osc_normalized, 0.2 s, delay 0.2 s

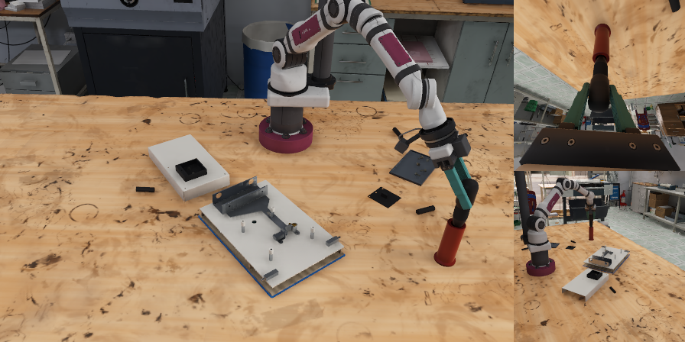R 502 366 188, 29 50 -82, -87 50 0, 37. Camera 1276 -46 815, -80 -3 -60, -4 100 0

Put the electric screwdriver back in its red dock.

[0.002, 0.003, -0.013, 0.000, 0.000, 0.000, 0.33]
